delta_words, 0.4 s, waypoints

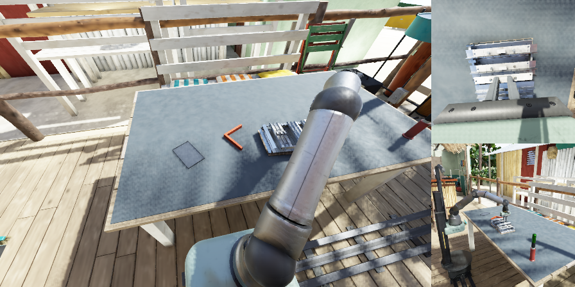R 488 528 602, 0 100 0, 12 0 -99, 17. Base. Camera 630, 0 74 67, 100 0 0

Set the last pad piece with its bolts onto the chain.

R right 1 down 8 close 5
